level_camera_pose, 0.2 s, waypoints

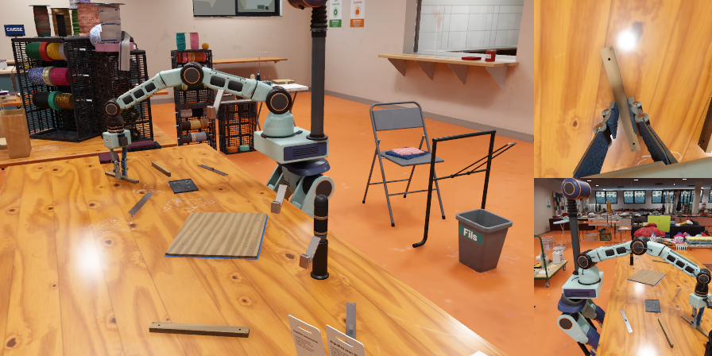R -629 593 1899, 0 100 0, 62 0 78, 20. Base. Camera 620, -1 31 95, 100 2 0
R343648725500600500562500578020 B500500500

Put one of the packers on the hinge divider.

R343644725500600500562500578000
